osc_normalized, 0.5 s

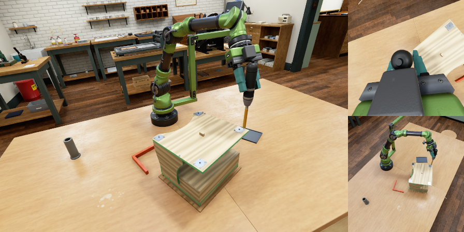R 527 154 1122, 53 -6 -85, -13 -99 -2, 36. Camera 957 -238 1350, -83 26 -50, 35 93 -9

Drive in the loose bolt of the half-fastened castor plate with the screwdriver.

[0.002, 0.012, 0.000, 0.000, 0.000, 0.000, 0.44]
